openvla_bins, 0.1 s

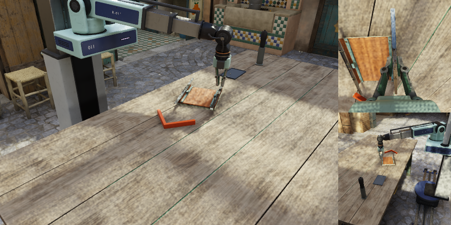R 242 -142 1311, 3 83 56, 95 16 -28, 11. Base. Camera 610, 0 -87 -50

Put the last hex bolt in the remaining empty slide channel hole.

133 121 139 139 124 122 28 128 128 128
